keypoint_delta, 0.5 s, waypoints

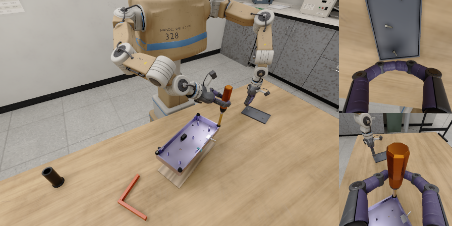R 215 419 535, 83 48 29, 33 0 -94, 22, tips 0 -19 145, 0 20 146. L 479 677 807, 0 100 0, -72 0 -70, 0, tips 0 5 130, 0 -4 130. Base. Camera 717, -1 68 74, 100 2 0

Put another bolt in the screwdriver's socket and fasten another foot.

R499471500506500487496500515t500526488i500460477 L500500500497499496504499503t500497498i500503498 B500500500
